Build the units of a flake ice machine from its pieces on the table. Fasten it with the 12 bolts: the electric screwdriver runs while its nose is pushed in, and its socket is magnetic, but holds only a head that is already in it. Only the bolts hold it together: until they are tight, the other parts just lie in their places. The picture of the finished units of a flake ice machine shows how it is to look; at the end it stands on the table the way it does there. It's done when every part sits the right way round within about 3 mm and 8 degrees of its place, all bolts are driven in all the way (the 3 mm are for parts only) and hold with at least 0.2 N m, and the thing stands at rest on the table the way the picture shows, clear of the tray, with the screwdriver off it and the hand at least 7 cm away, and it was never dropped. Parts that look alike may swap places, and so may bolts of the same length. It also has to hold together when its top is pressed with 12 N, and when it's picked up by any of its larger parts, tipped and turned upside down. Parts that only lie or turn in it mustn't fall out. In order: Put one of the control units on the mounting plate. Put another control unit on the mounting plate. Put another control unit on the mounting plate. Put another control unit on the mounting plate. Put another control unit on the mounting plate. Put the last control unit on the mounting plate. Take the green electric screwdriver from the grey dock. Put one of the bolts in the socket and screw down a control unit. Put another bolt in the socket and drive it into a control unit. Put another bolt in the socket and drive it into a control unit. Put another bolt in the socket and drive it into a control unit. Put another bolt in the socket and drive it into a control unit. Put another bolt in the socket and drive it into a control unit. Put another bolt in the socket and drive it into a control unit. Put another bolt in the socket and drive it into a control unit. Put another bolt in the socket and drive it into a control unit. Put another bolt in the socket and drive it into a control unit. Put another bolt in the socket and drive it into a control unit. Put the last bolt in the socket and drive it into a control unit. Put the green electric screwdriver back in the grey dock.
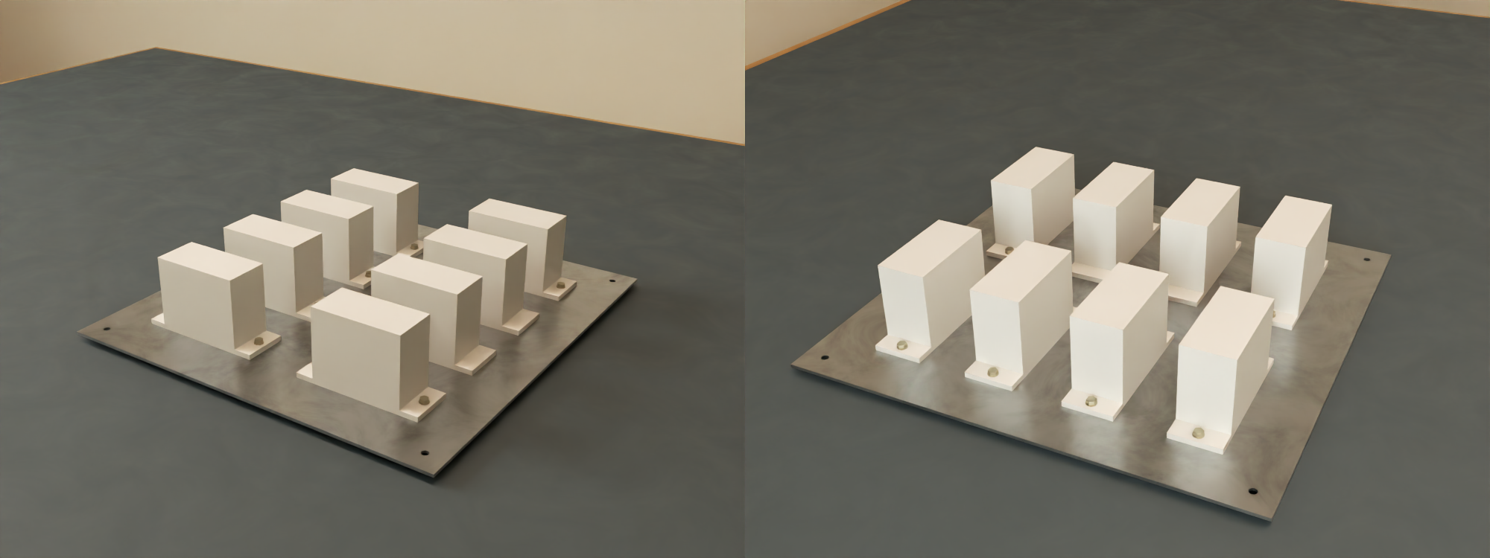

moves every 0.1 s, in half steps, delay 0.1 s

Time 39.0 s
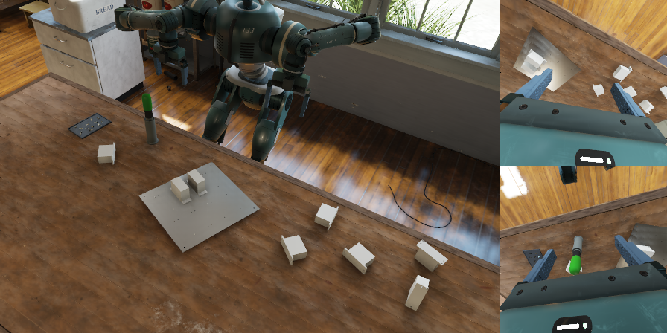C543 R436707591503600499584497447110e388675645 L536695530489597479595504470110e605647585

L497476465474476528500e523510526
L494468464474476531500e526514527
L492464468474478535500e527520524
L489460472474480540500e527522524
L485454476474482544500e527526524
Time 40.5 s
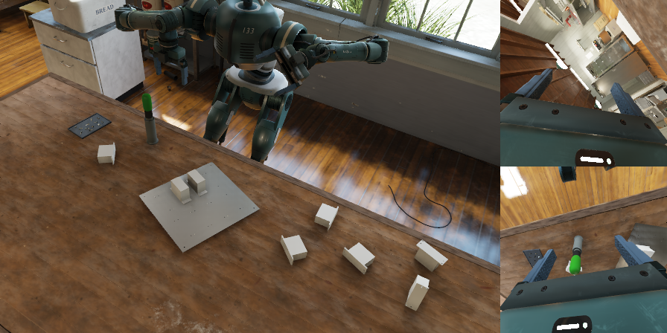C543 R436707591503600499584497447110e388675645 L517654518421501439551555434110e620671593

L459482554396528485500
L460486572394528486500e492544468
L461490590394528490500
L464490609394532494500
L467504619395536496500
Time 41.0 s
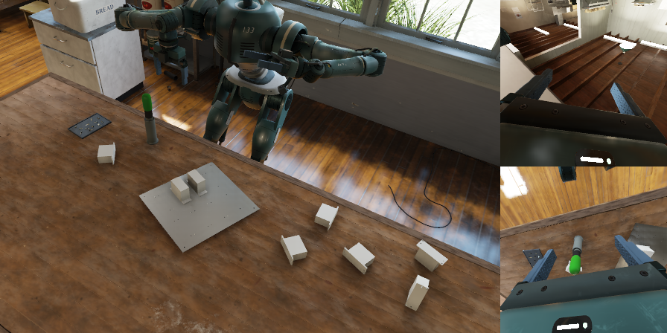C543 R436707591503600499585497447110e388675645 L506648535407470479530470410110e618680586

L472520623395538496500
L475542621397538495500e472530461
L482560613399540494500e470518462
Re500504500 L487576601402542492500e467512461
L493590582406542490500e463508459
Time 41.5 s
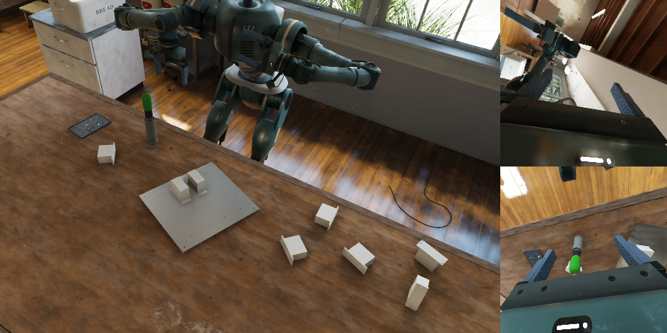C543 R436707591503600499585497447110e388673645 L499656567409481538506405468110e612688577

L499598564407544489500e462504459
L508600544413544487500e463496461
L513600523418542484500e463490466
L518596504421540482500
L521586488427540479500e465482469
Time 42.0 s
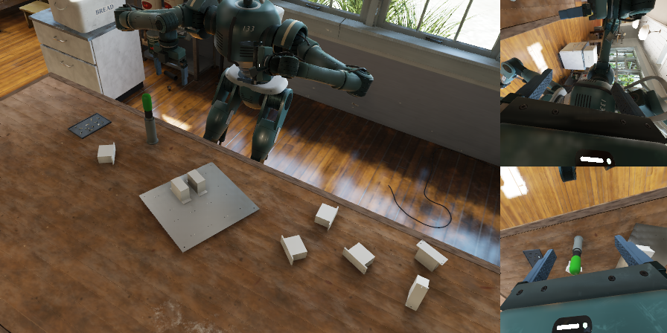C543 R436707591503600499585497447110e388674645 L500682581432535565500412547110e602688567

L525578475430538477500
L525562463435534477500e469474476
Re503506501 L528552455443530475500
L528540452447528474500e473472485
Re503508501 L527530449452524476500
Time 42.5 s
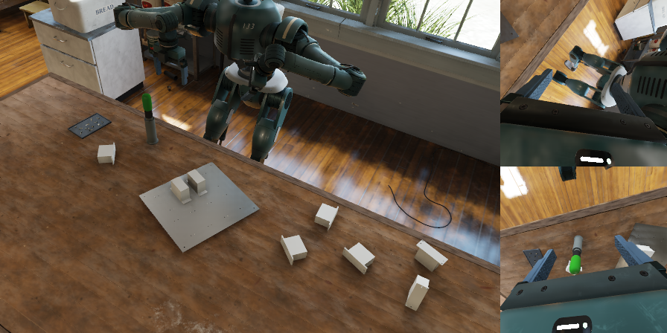C543 R436707591503600499584497447110e387674645 L506700574463581546510454588110e593684561

L525514450456520479500e482466492
L525510454462516477500
L521498456466514480500
L518500463471512481500e484480495
L515498469477510483500
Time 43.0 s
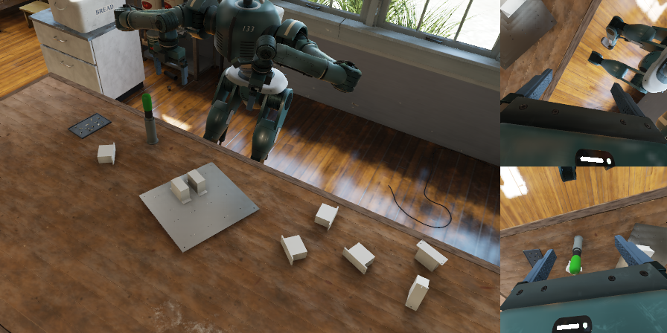C543 R436707591503600499585497447110e388675645 L513704561487598517521486597110e588678558

L513494474482506487500
L508494482488504491500
L508498489492502493500
hold
hold
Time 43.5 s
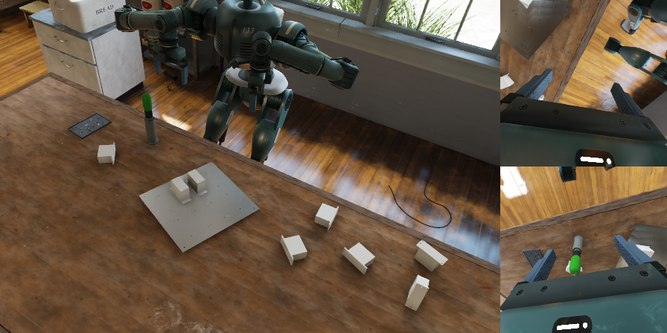C543 R436707591503600499585497447110e388675645 L516703555499600502525498597110e585674557

L500500500
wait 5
L501502497500502500478
L506506490499502498500
L516514480497502495500e509498504
L532530462493502488500e516494509
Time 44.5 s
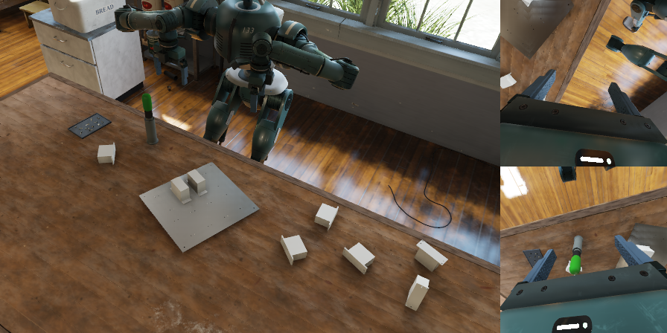C543 R436707591503600499585497447110e388676645 L517704553500600501526499596095e586675557

L543542446491504484500
L550550433489506481500
L556552428488508479500
L560554426489508476500
L560552426489506476500e510512506
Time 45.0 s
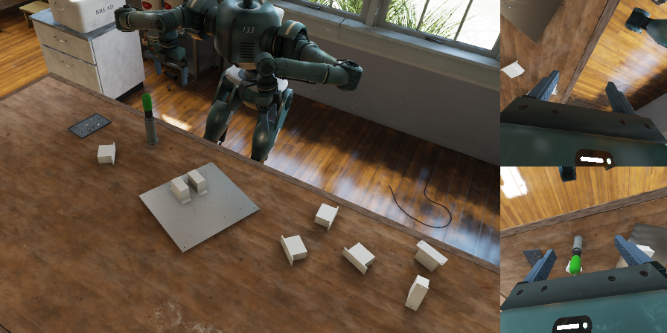C543 R436707591503600499584497447110e388675645 L529716538516598492531502595088e590677559

Re501496502 L557552425489506476500
L559552424489506476500
L557552425489506476500
L557554425489508476500
L557552425489508476500
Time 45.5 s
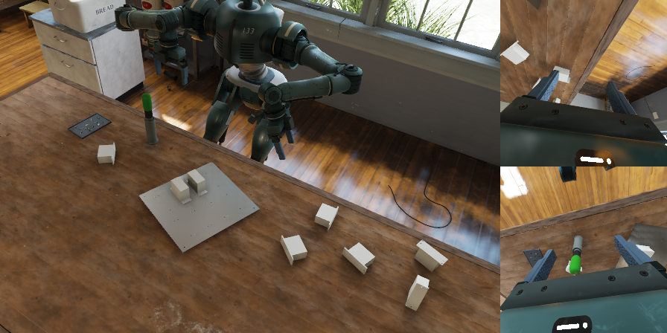C543 R436707591503600499585497447110e388675645 L544730518536592483537503593088e592681560

L559552424488506475500
L557552425489506476500
L555550426489506476500
L551546431490506478500
L544540439492506482500
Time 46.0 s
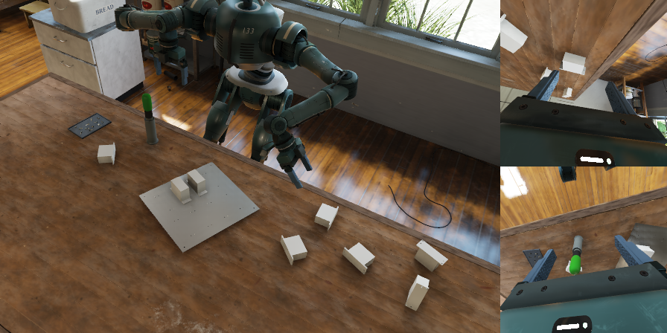C543 R436707591503600499585497447110e388675645 L559743499554580473543502590088e589685558

L535532451494504485500
L525526463496504489500
L515516473496502493500
L509510484497502495500
L502504492
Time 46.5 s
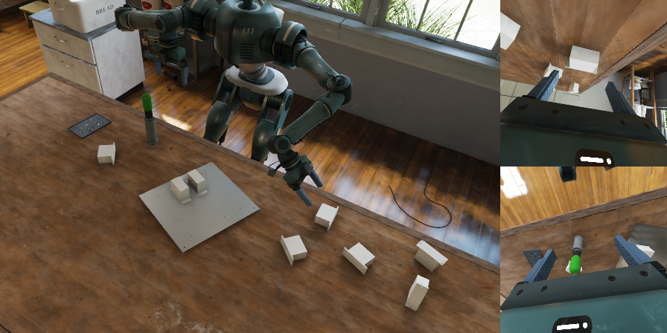C543 R436707591503600499585497447110e388675645 L567750488561572469545500589088e584689556

hold
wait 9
L502502499
L504510498
L507524496500498500500
L512542493e488510495
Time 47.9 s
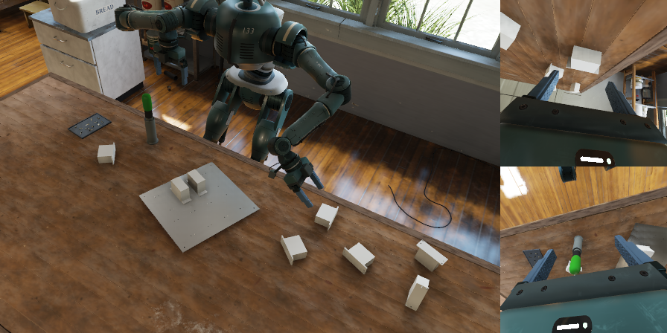C543 R436707591503600499585497447110e388675645 L567751488562572468546500589088e584689555

L518554490
L521552488
L523544487500500500500
L521532488
L519524489
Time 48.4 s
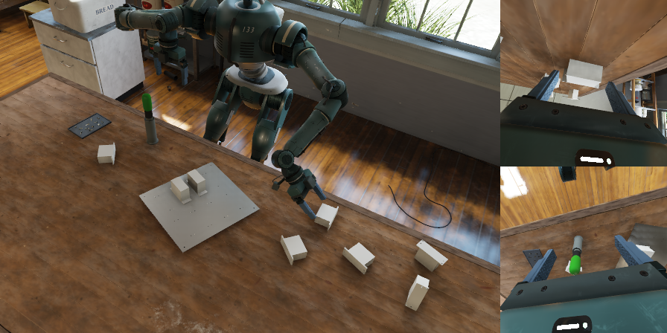C543 R436707591503600499585497447110e388674645 L572763485562572469545500589088e581693555

L514514492
L507508496
hold
hold
L500500500
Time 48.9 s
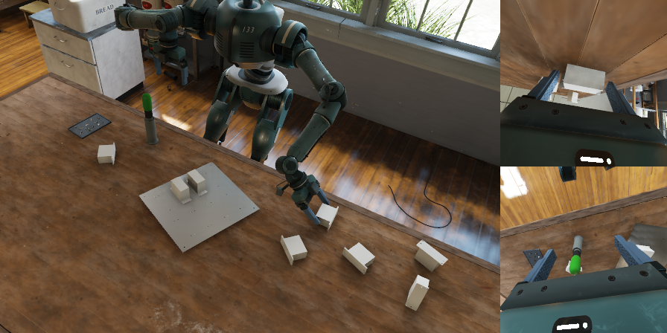C543 R436707591503600499585497447110e388674645 L575767483562572469545500589088e581695555

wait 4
L500500500500500500460
L500500500500500500460
L500500500500500500460
L500500500500500500460
L500500500500500500460
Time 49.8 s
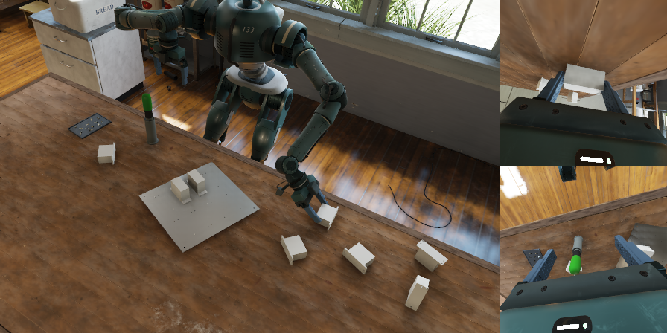C543 R436707591503600499585497447110e388674645 L575767483562572469545500589066e581695555

L500500500500500500490
L500500500500500500490
L500492500500500500490
L500482500
L500464500
L500448500
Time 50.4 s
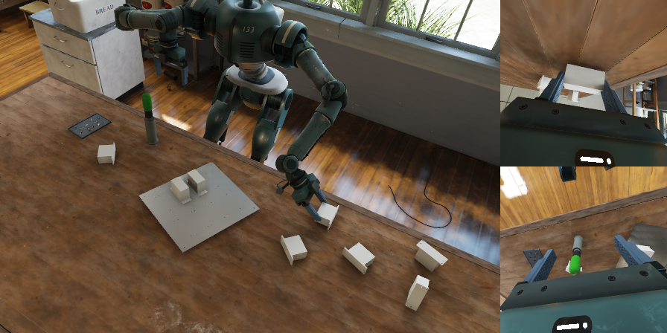C543 R436707591503600499585497447110e388674645 L575764483562572469545500589066e582694555

L499450498
L500464500
L500482500
hold
hold
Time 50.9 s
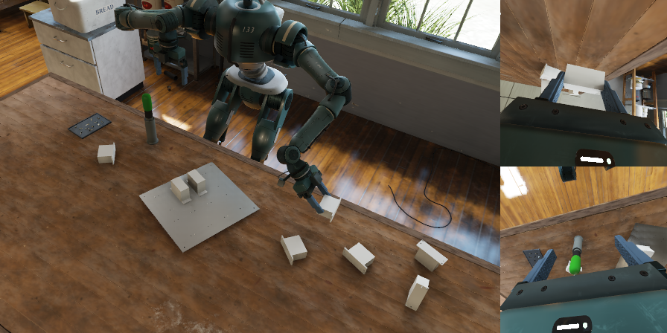C543 R436707591503600499585497447110e388674645 L575755483562572469545500589066e584690556

L500500500
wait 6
L496498502498500501500
L485498506495498507500
L466496512489494517500
L440494524484490529500
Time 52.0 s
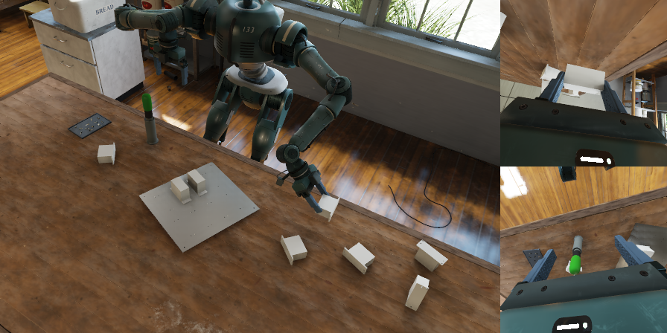C543 R436707591503600499585497447110e388674645 L573755484560573468544504590066e585690556

L417492532478488539500
L403490540476484548500
L398488543479480553500
L393488543481480556500
L392488544484480557500e509496504
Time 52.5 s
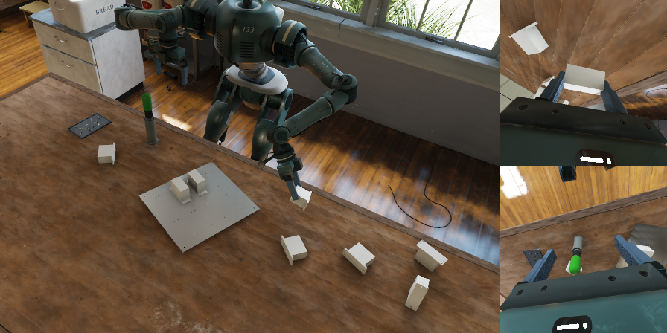C543 R436707591503600499585497447110e388674645 L550753494532585459523535591066e590690559

L392488544487478555500
L391486542491478558500
L391486542493478558500
L393486546498478558500
L391484547500480557500
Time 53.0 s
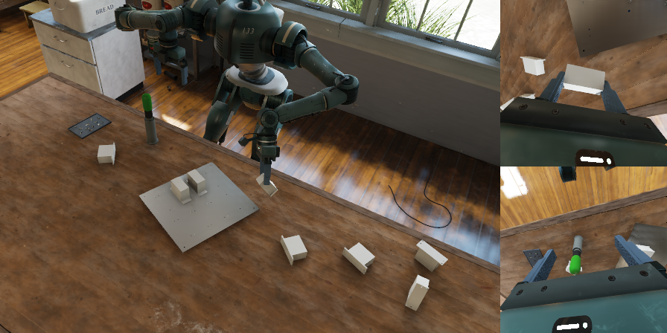C543 R436707591503600499584497447110e388675645 L521750506496588453482546587066e591690559

L390484545504480557500
L390482545507480558500e482510492
L394482545511480558500
L399484544512482555500
L409494541514484550500
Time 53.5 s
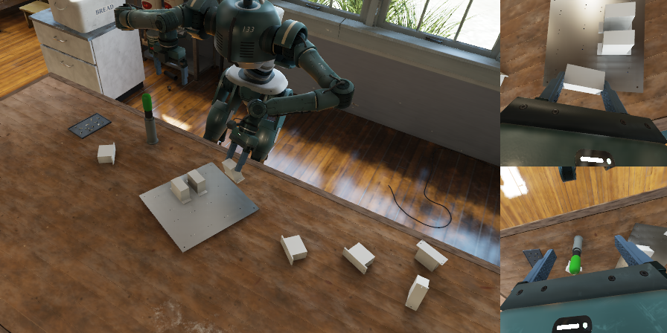C543 R436707591503600499585497447110e388674645 L493746518460579454448521583066e587693557

L426504532513490541500
L446520523511492528500
L470536512506496515500e487522498
L485544506502498508500
L496544502
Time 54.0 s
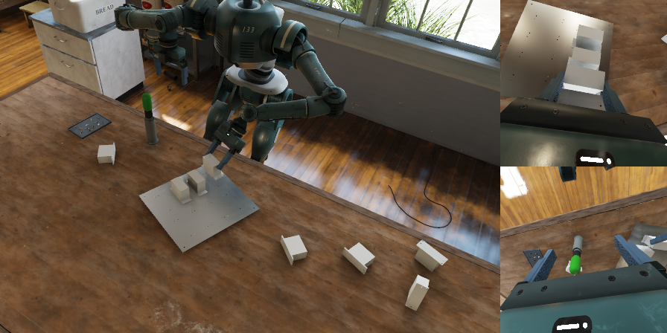C543 R436707591503600499584497447110e388674645 L478751524443570457439498579066e582701556

L501536502
L501524502
L501514502
hold
hold
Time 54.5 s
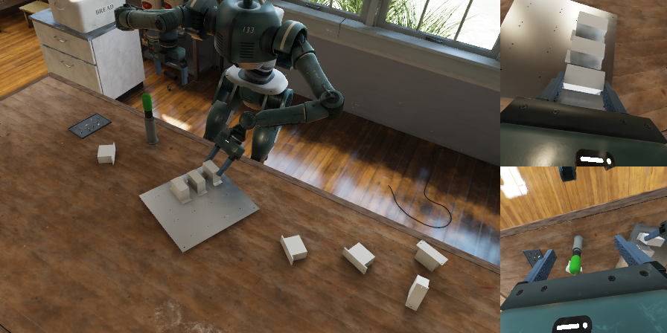C543 R436707591503600499585497447110e388674645 L478759525443570457439498579066e581705557

hold
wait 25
L501502497
L501506497501500502500
L502508499
L502506499
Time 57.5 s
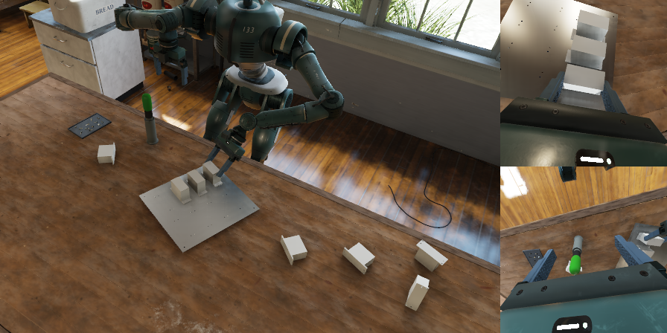C543 R436707591503600499585497447110e388674645 L478759525442570458439497579066e581705557

L502504499
L500504500
L500504500
L500504500
L501504502
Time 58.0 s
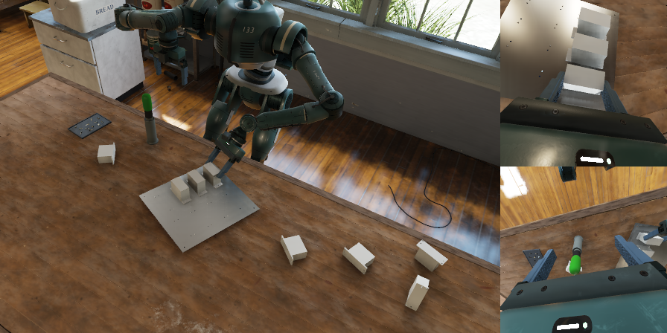C543 R436707591503600499585497447110e388674645 L478761524442570458439497579066e581706557

hold
L500502500
L500504500
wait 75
L500504500500500500516
hold
hold
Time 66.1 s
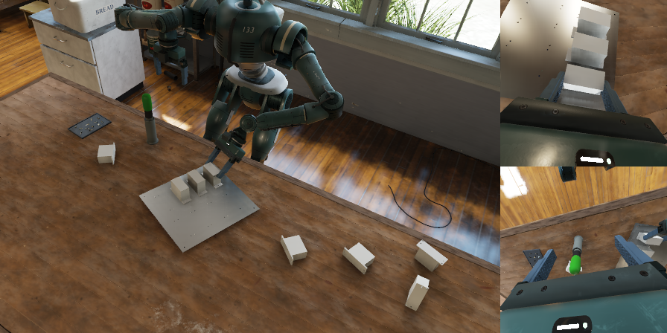C543 R436707591503600499585497447110e388674645 L478761524442570457439497579069e581706557

hold
hold
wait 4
L503494501
L507486505
L515468510
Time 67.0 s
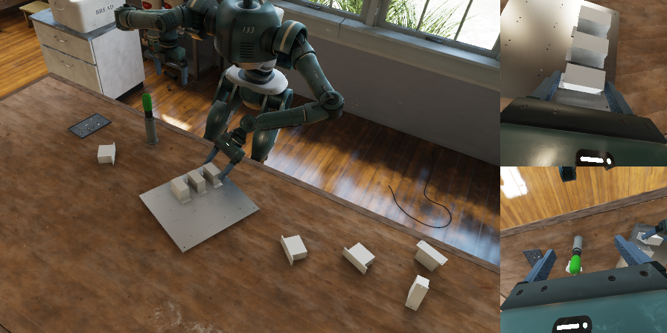C543 R436707591503600499585497447110e388674645 L478761525442569457439497579082e581706557

L525452516503500501500e528470505
L538450515511496503500
L552458515519492505467
L571472509534484508500
L589486504547478511500
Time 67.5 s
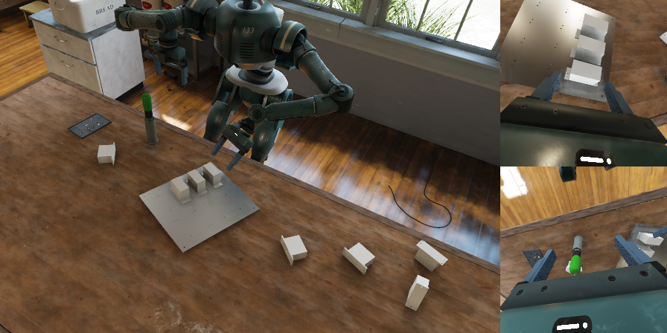C543 R436707591503600499584497447110e388675645 L486750528442571461437491577079e590699560

L602498499559472511500
L608502497562468509500
L610500496565464505500
L610500496565464503500
L608500497565464498500
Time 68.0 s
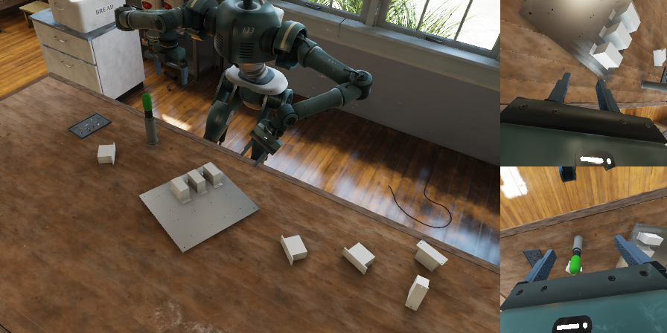C543 R436707591503600499585497447110e388675645 L512748528443581484422454543049e607692572

L609500499565464494500
L611498498563462490500
L612498495563462486500
L612498495562462480500
L610496496561462478500
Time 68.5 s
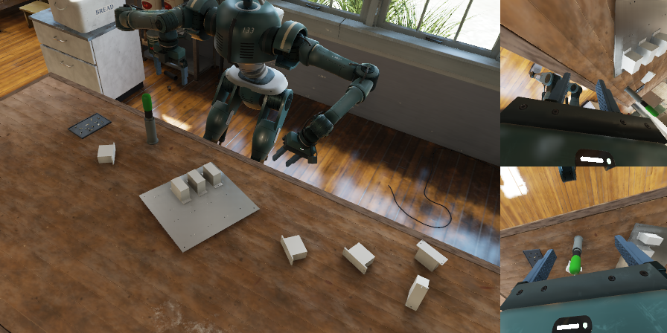C543 R436707591503600499585497447110e388675645 L541747527448584513415450485049e612689578

L606496498557466475500
L599498498552470474500
L583498497543474474500
L567498497533478477500
L546500500523486483500e484498484
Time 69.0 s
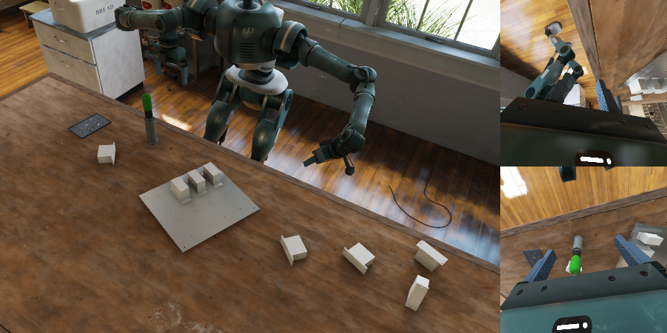C543 R436707591503600499585497447110e388675645 L567746526457581540419485443049e609691574

Re500502500 L530500500516492487500
L514502501e493498492
hold
L500498500500500500500
hold
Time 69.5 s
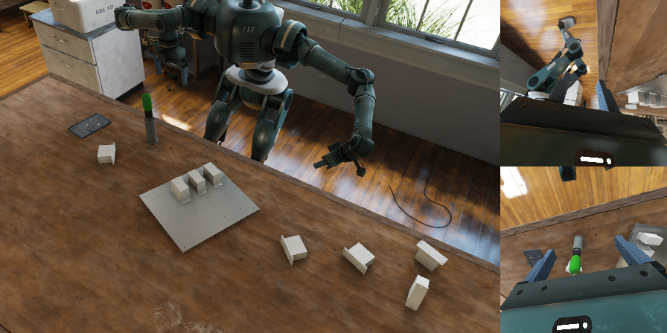C543 R436707591503600499585497447110e388674645 L574745525462580546423500436049e607690572

hold
hold
L500500500
B501502500
B501505500
B502508500
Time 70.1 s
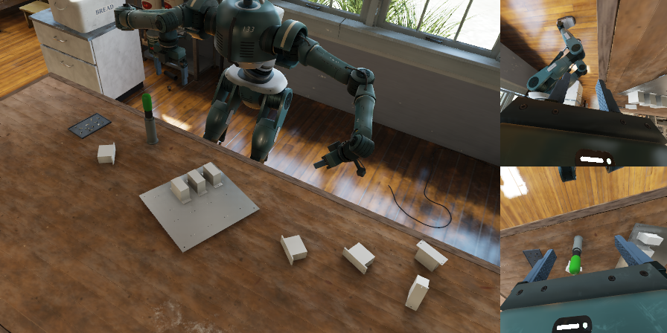C543 R436707590503600499585497447110e388674645 L574745525462580547423500436049e607691572

B503510500
B504513500
B505516500
B506519500
B507522500
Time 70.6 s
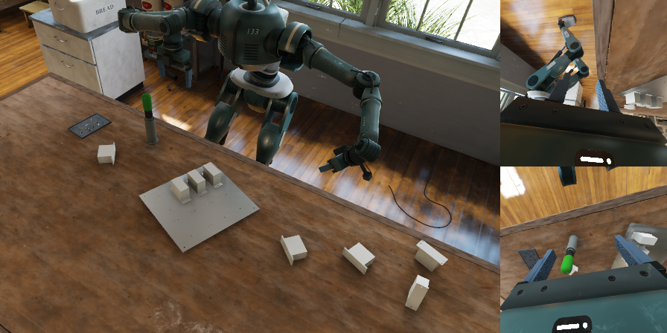C543 R441707585503600499585497447110e392674641 L579745520462580547423500436049e611691567

B507524500
B508526500
B509528500
B510531500
B510533499
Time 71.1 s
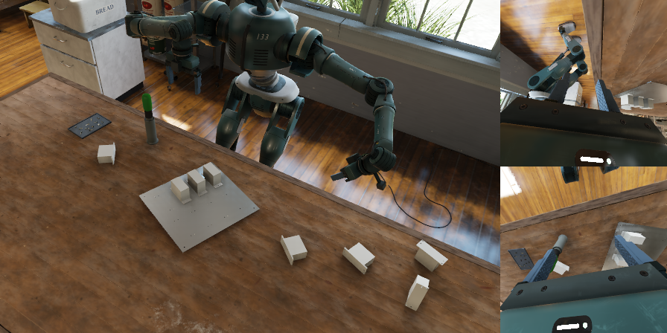C543 R451707575503600499585497447110e401674630 L588745509462580547423500436049e620691557

B510534499
B511536500
B511537500
B512539500
B512540500
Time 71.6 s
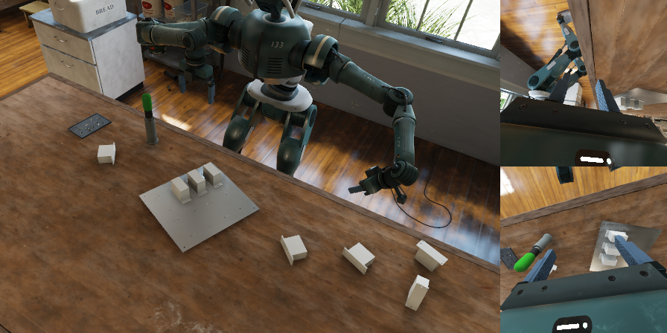C543 R464707560503600499584497446110e414674616 L601746495462580547423500436049e633691543

B512540500
B512540500
B513541500
B513541500
B512541500
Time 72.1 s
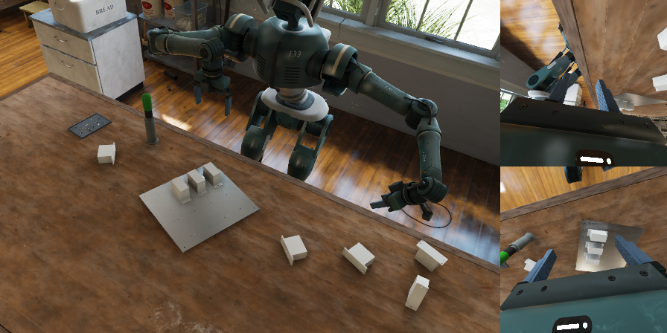C543 R479707544503600499584497447110e429674600 L616745478462580547423500436049e648691526

B512541499
B512540499
B512539500
B512539500
B512538500
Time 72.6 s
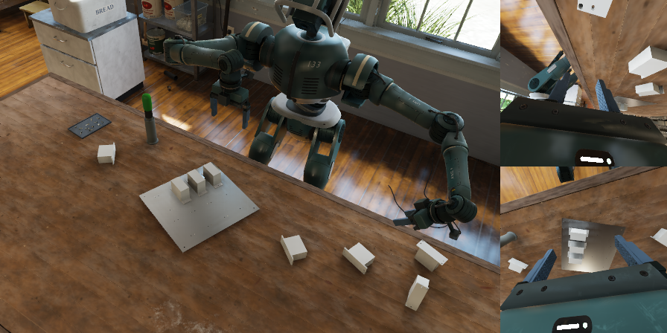C543 R493707527503600499584497446110e443674584 L631746462462580547423500436049e663691510

B511536500
B510534500
B510533500
B510531500
B509529500
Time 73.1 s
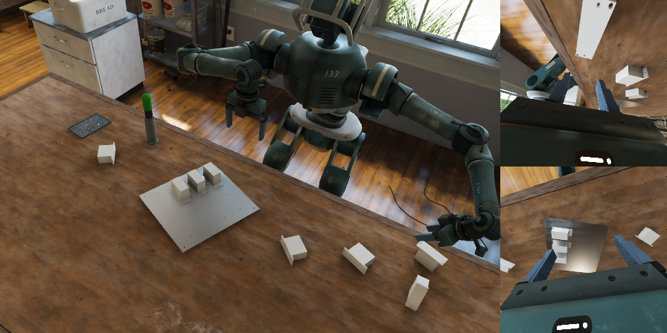C543 R506707513503600499584497446110e457674569 L644745447462580547423500436049e676691495

B508527500
B507525500
B507522500
B506519499
B505516500
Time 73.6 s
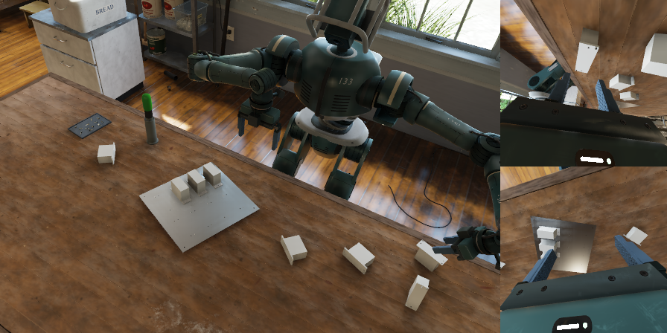C543 R515707503503600499584497446110e466674558 L653746437462580547423500436049e685691484

B504514500
B503511500
B503508500
B502505500
hold
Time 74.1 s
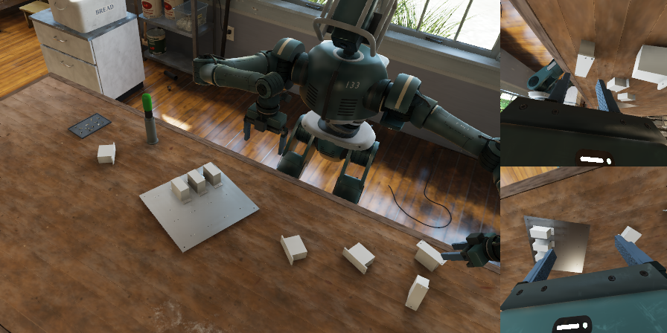C543 R520707498503600499584497446110e471674553 L657746432462580547423500436049e690691479

hold
hold
hold
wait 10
L503510501
L505528502
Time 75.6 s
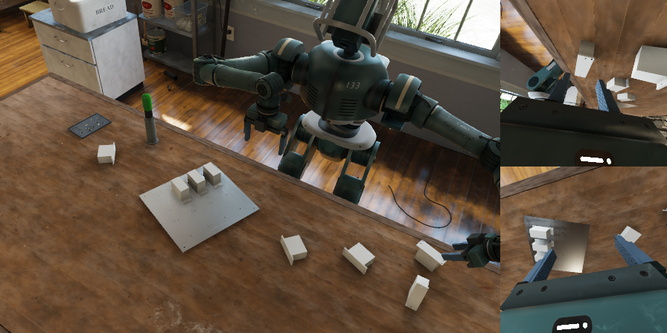C543 R520707498503600499584497446110e471674552 L657745432462580547423500436049e690691478

L505532502
L503518501
hold
hold
L500500500
